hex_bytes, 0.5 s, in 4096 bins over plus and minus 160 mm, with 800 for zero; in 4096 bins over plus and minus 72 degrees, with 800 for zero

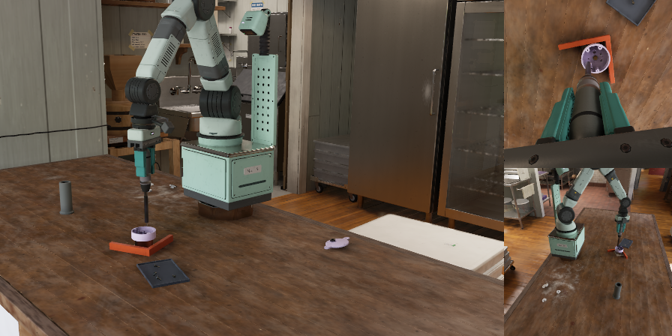R -293 371 1541, 0 100 0, -38 0 -93, 31. Camera 597, 0 23 97, 100 -1 0

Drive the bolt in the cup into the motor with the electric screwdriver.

7FF8008AA7F4808800FFF
